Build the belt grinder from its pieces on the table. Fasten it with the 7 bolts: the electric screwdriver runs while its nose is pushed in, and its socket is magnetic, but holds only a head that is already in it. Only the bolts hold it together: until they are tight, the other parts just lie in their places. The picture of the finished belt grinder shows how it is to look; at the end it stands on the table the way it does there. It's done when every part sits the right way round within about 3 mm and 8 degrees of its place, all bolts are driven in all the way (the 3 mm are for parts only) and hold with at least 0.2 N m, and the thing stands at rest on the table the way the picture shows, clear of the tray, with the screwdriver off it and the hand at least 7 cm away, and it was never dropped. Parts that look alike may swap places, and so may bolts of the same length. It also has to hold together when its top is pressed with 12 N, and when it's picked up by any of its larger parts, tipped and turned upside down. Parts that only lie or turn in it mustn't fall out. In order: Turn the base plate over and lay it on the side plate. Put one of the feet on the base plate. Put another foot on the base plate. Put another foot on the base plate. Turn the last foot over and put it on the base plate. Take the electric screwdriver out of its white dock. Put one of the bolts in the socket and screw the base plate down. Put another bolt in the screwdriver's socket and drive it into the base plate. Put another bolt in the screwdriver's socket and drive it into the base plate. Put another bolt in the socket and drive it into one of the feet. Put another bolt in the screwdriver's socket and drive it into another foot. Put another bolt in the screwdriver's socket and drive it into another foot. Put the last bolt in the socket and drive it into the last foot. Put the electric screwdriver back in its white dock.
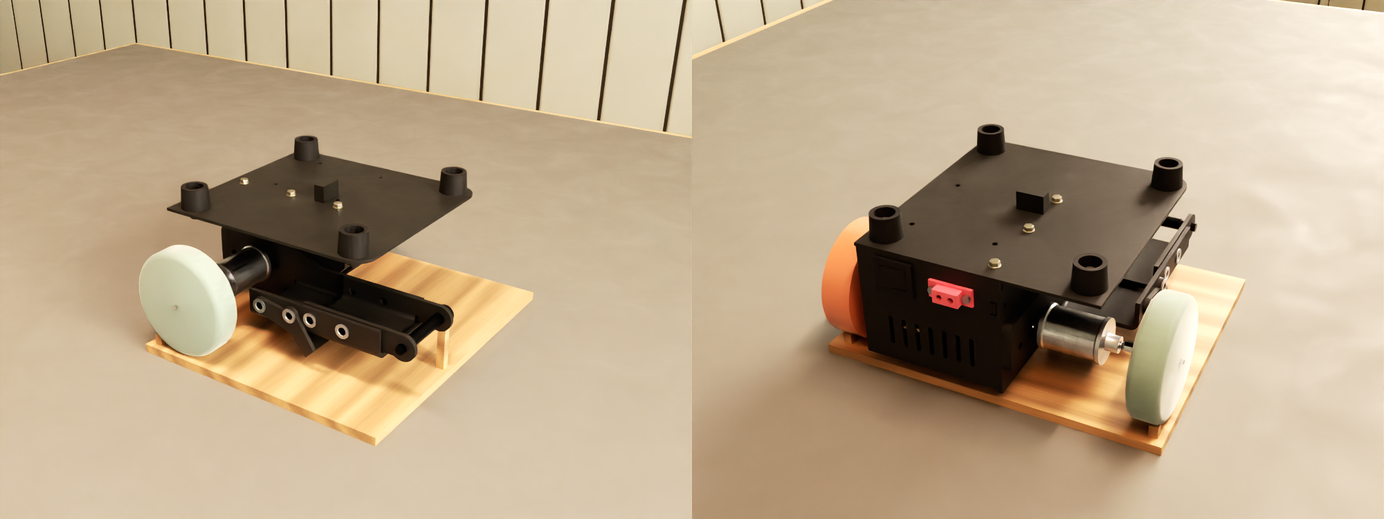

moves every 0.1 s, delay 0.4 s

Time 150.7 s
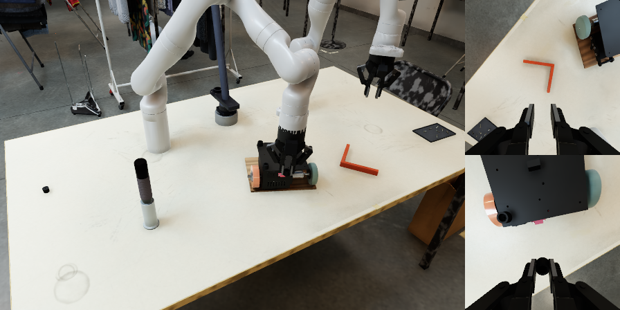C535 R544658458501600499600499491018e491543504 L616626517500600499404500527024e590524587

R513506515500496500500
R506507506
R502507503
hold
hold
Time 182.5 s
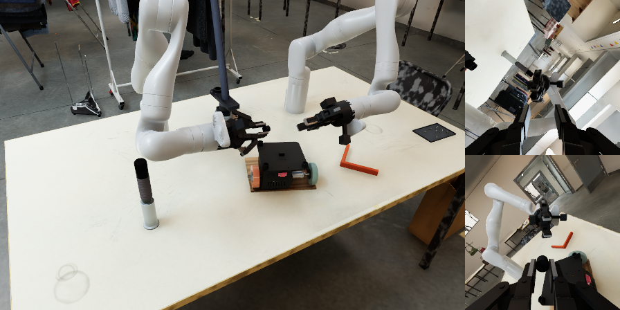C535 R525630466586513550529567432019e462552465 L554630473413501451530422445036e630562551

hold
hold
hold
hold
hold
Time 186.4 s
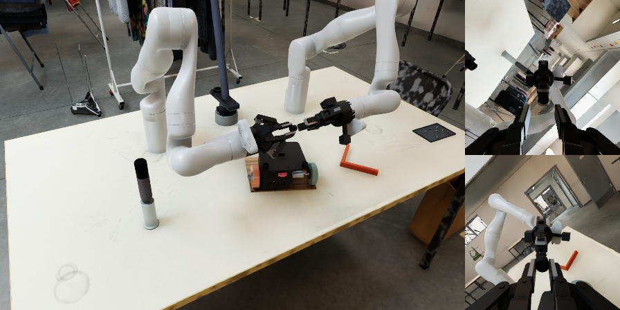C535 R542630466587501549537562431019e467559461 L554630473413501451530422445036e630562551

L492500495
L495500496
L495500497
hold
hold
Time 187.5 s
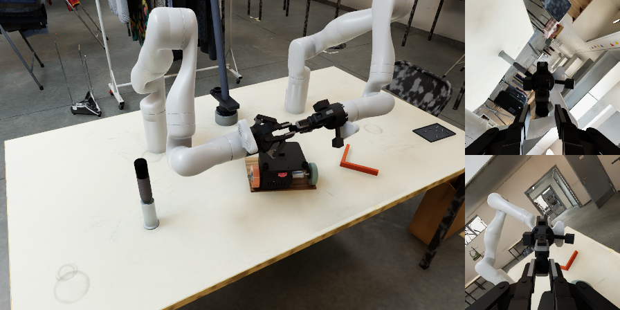C535 R542630466587501549537562431019e467559461 L548630469413501451530422445036e627563548

hold
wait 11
R500500500500500500520
hold
hold
hold
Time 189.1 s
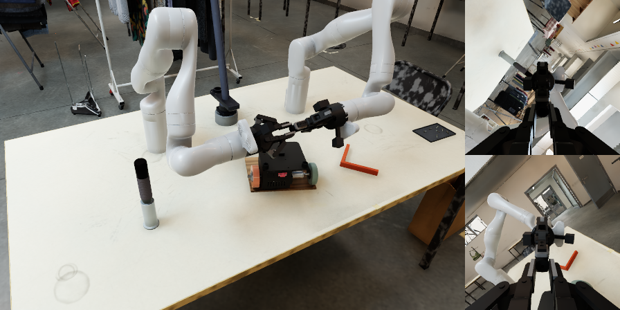C535 R542630466587501549537562432019e467559461 L548630469413501451530422445017e627563548

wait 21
L501500501
R497501498 L503500502
R493500496 L507500505500500499500
R488500493499500501500 L510500508500500497500
R483497492498499502500 L511502511500500493500
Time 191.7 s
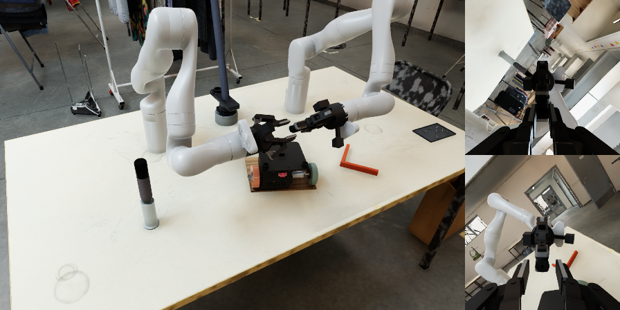C535 R542630466587501549537562432039e467559461 L548630469413501451530422445017e627563548

R476494489495499505500 L511505514499500488500
R469489487491498509500 L509507516499501483500
R464482488487497513500 L506509518499502478500
R460478487483496516500 L502510520499504475500
R458476487481495519500e485458548 L501511520499505473500
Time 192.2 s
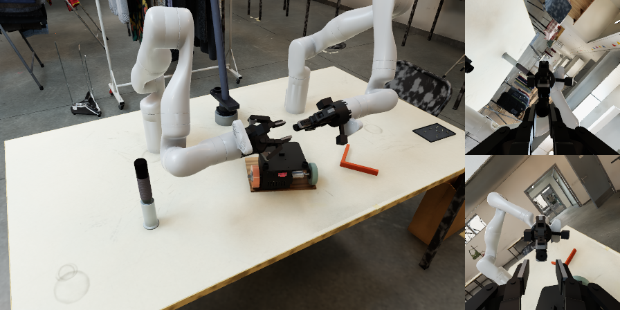C535 R537630464587503549537562431039e464558460 L552630472413505451526421445017e627559551

R457474487480494521500 L502511519500506473500
R458473488480494521500 L502511519501507473500
R457474487480494522500 L502511519501508473500
R457477489481493522500 L502511519501509473500
R456482489481492523522 L501511519502510474500
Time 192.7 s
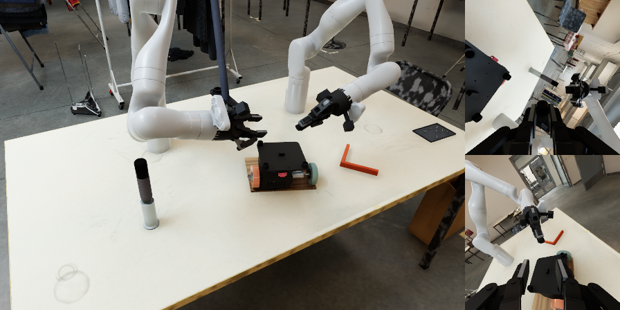C535 R516620457578539548526550417039e454537481 L555636483420540455488416448017e611539565

R456491488482492523500 L501512518503511475500
R455500486482492523500 L501512517503511476500
R454511485482492523500 L501511517504511477500
R454519485483491524500e504494522 L500511517504512477500
R454523486483491525500 L501512516505512478500
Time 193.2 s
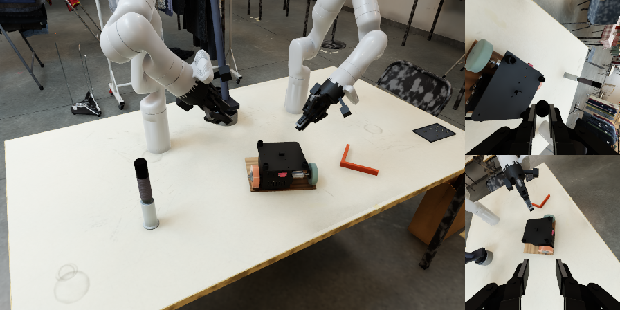C535 R495609452554576537521531407039e449527497 L556642492438570465448430452017e596530574

R455524487484491525500 L500513516506512479500
R456522487484492524500e503496521 L500512516507512480500
R457522487486492523500 L499512515507512481500
R462519488487492521500 L500514513507512482500
R467517489489493519500 L499517513508511484500
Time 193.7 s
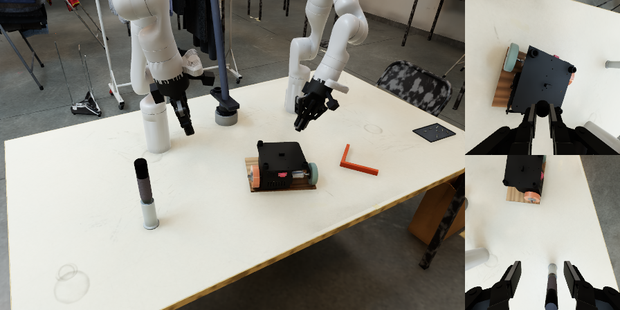C535 R471614444514598515525511404061e449523509 L557648501465591479416460464017e582525579

R478513493491495515500 L499517511507508488500
R486508496494497510500 L499516508505506491500
R494504499497498505500 L500513505
L500509502501501498500
L500504501
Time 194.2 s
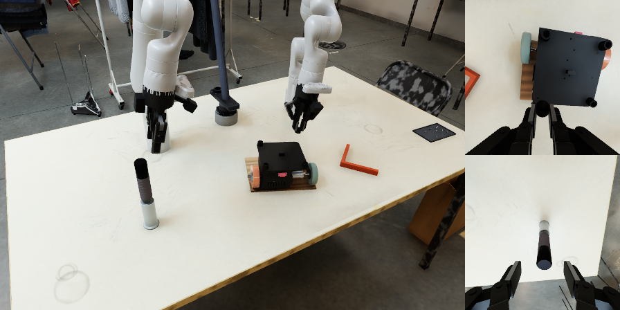C535 R449625438474596491536501407061e450522516 L558655508495600495402494482017e569527573

hold
hold
L500500500
hold
hold
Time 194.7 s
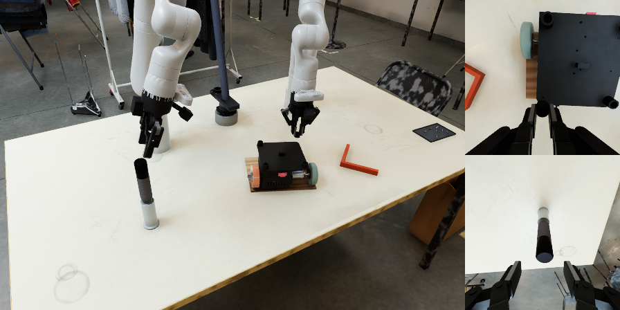C535 R446627437468594486538499408061e451522517 L558660510501600499401501486017e567529571

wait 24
L500502500
L499505500
L499509500
L499512500
L500513500
L500511501
L501508500
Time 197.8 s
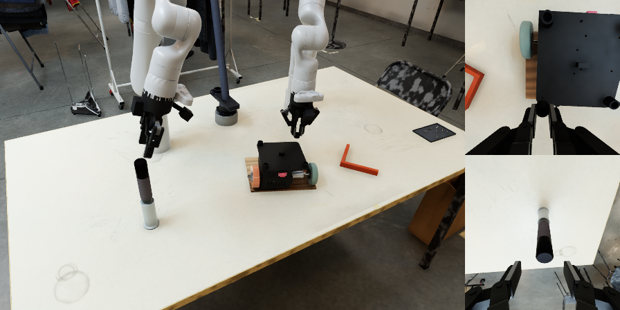C535 R446627437468594486538499408061e451522517 L558661510501600499401501486017e567529570

L501506501
hold
L500501500
L500500500500500500515
hold
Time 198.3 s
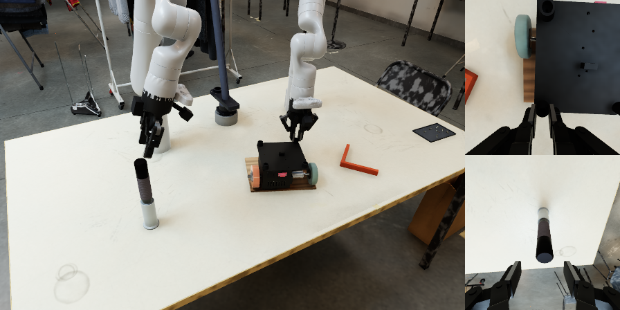C535 R446627437468594486538499408061e451522517 L558666510501600499401501486017e566531567

L500500500
hold
hold
hold
hold
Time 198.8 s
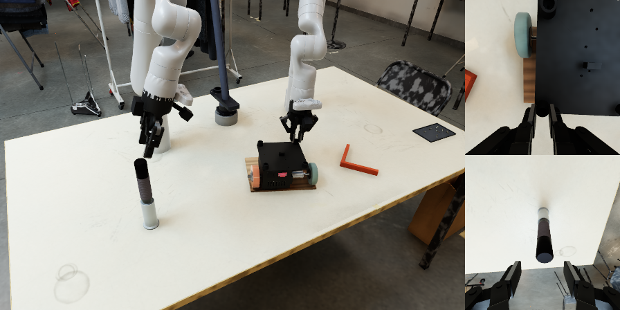C535 R446627437468594486538499408061e451522517 L558667510501600499401501486025e566531566

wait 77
R500501499
R499505499
R498510498
R496515498
R496518497
R495519497
R495518497
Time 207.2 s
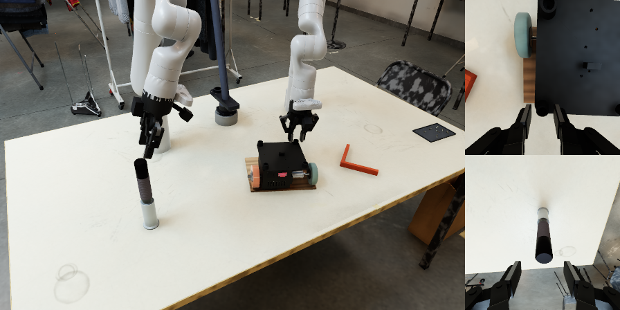C535 R446627437468594486538499408061e451522517 L558667510501600499401501486032e566531566

R495516498
R496514498
R496513498
R497512498
R497510499
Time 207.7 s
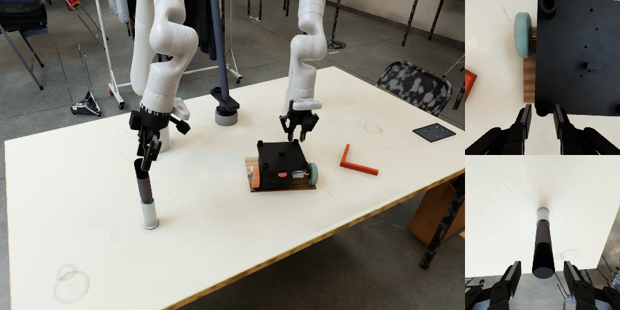C535 R444636436468594487538500408061e454524513 L558667510501600499401501486032e566531566

R498505500
R499502500
hold
hold
R500500500500500500460
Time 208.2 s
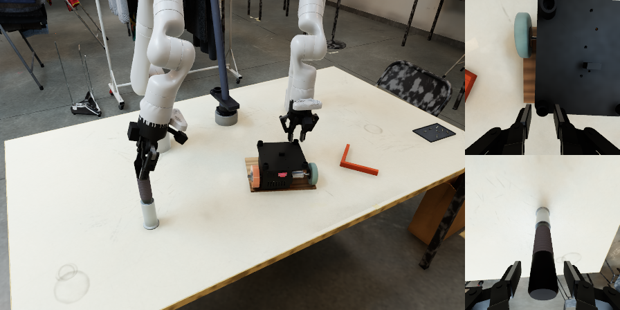C535 R442643435468594487538500408061e456525509 L558667510501600499401501486032e566531566

R500500500500500500460
R500500500500500500460
R500500500500500500460
R500500500500500500490
R500500500500500500490
R500500500500500500490
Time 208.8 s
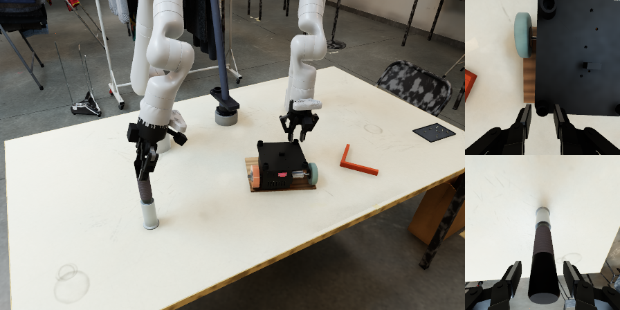C535 R442644435468594486538500408051e456525509 L558667510501600499401501486032e566531566

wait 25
R500499500 L500498500
R500497500e502500503 L500495500
R500492500 L502491500
R500486500 L505488502500500500540
R501479499 L514488505500499500540
R501472500 L522489508500499500540
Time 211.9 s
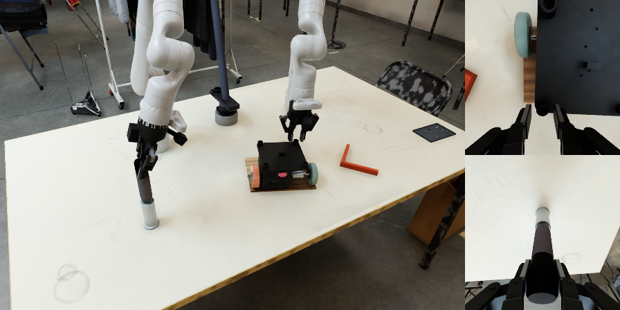C535 R442643435468594486538499408034e457525510 L558666510501600499401501486032e566531567

R500466500 L533495514501498500540
R500463500 L541499518500497500537
R501463500 L548503521500496500500
R504463500500498500500 L548504520500496500500
R509467501500495500500 L549505522500497500500
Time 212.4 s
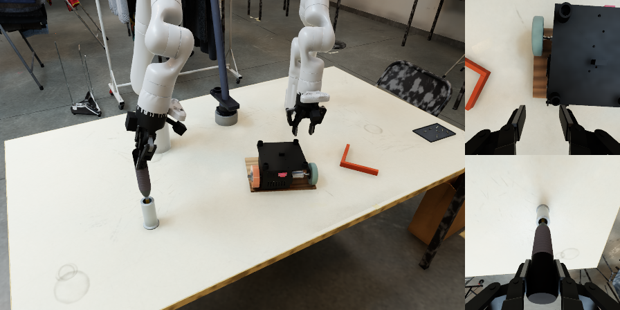C535 R442632435468594486538499408034e452523514 L567661514501600499401501484070e571528572

R515474502500492501500 L548506523500497500500
R523483504500487501500 L548505523500496500500
R530489505500482500500 L546506522500496500500
R535494507500479500500 L548505521500496500500
R538497508499478500500 L550505520500497500500e517502500
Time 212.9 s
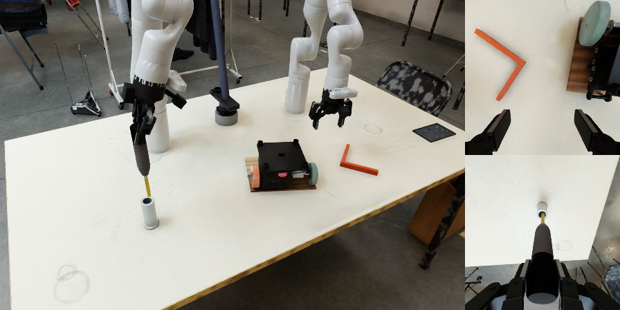C535 R444616435469594485543499410034e447521519 L590663523501600499402501479085e578526577

R539499508500477500500 L551504520501497500500
R538498507500477499500 L550503521500496500500
R538498508500478499500 L550502520500496499500
R539497508500477499500 L550503521500496499500
R539497508500477500500 L549504521500497500500
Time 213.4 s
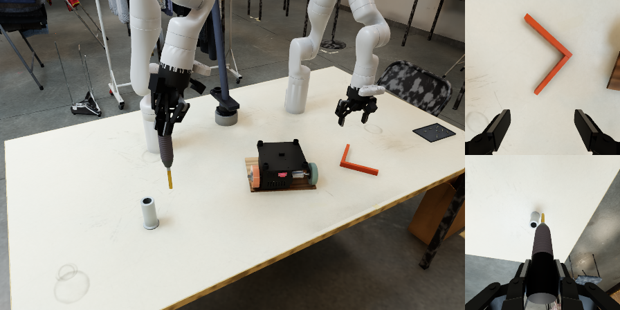C535 R461612438475594475571500429034e444520524 L615666534500600499404500473085e588526580

R538497507500477500500 L549504521500497500500
R538498508500477500500 L548504521500496500500
R538498508500478500500 L549504522500496500500
R536497508500479499500 L549503522500496500500
R532497507500481500500 L548503520500497499500
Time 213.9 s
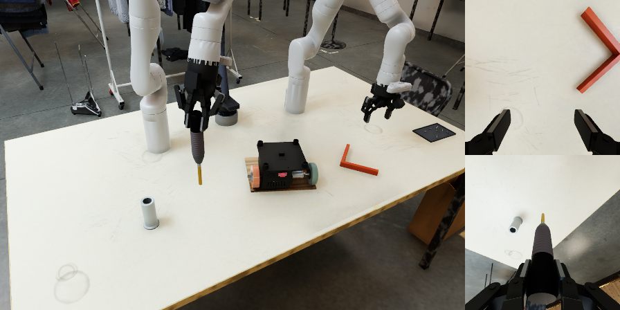C535 R481611442488594467593499464034e442519526 L641667545501600499406500467085e600528580

R525497504500486500500 L548503521500497499500
R518498504500490499500 L548503523500496500500
R509498502500495499500 L548503524500496500500
R503498500 L549504523500497500500
R501499499500499500500 L550505523500497500500
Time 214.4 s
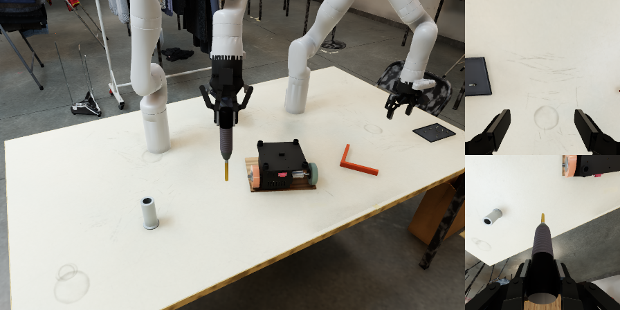C535 R500610445501594465600500501034e444520526 L666669556501600499408501461085e615533581

L550503522500496500500
L546502519500496499500
L540503516500497499500
L531503512500498500500
L522502509
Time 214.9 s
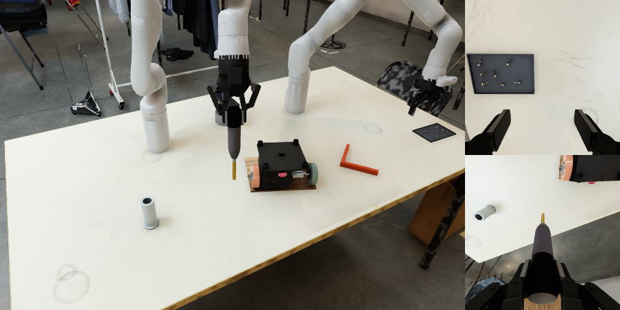C535 R503610446504594465600499508034e445520525 L692671568500600500411500455085e631541584

L512500505
hold
hold
hold
hold
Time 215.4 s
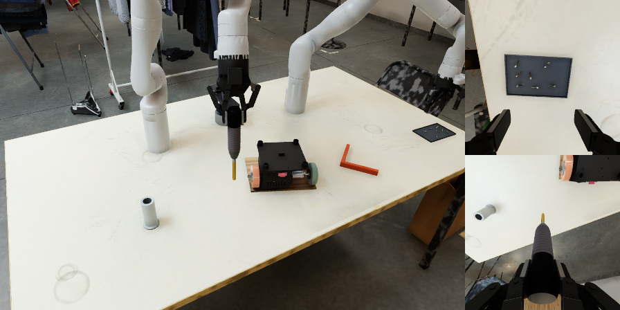C535 R503610446504594465600499508034e444520525 L709672574500600500413500451085e643550587

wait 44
L500500500500500500460
L500501500500502500460
L500502499500506500460
L499504499500512500460
L499504500500517500462
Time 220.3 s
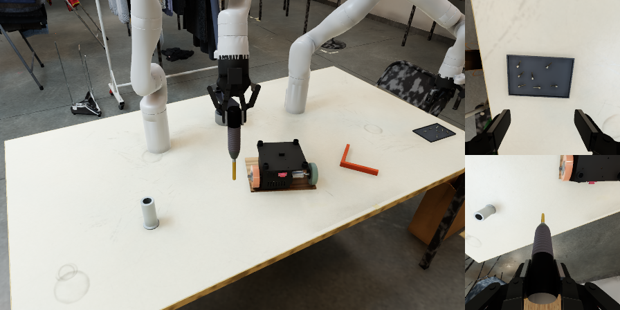C535 R503610446504594465600499508034e444520525 L709672575501600500413500452085e644550587

L499505500500522500500
L499506499500526500500
L498507498500529500500e503501505
L498506499500530500500
L498506497499530500500
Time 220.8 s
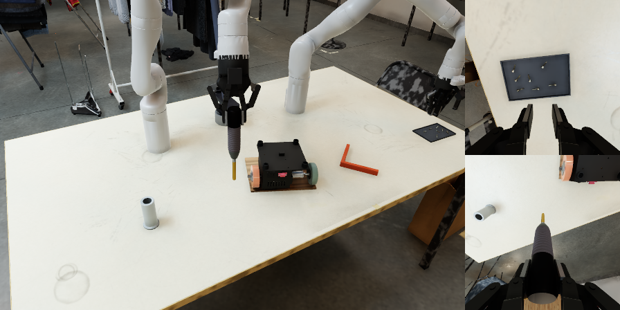C535 R503610446504594465600499508034e444520525 L709673575500600500405500470017e645550588

L499506497499530500500
L499506497500530500500
L498506496500531500500
L498506496500530500500
L498507496500530500500
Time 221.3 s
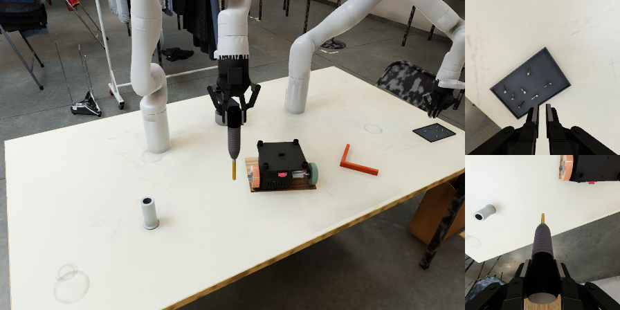C535 R503610446504594465600499508034e444520525 L708677573500600499403500522010e646551592

L498507495500528500500
L498509497500525500500
L499509498500521500500
L499509498500516500500
L499508499500509500500
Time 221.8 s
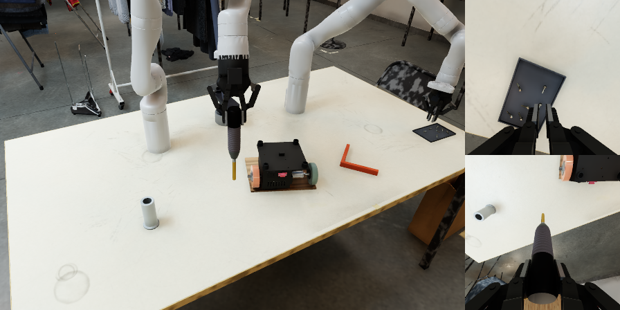C535 R503610446504594465600499508034e444520525 L707680571500600499429500571009e649552596

L499507499500504500500
L500505500
hold
hold
hold
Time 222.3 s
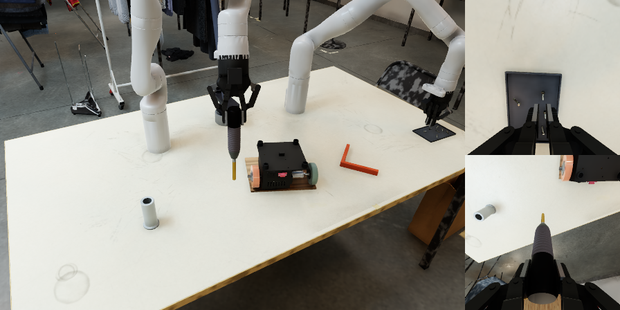C535 R503610446504594465600499508034e444520525 L707684570499600500453500588009e652555599

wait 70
L500502500500501500500
L500503500
L499505500
L499505501
L499506501
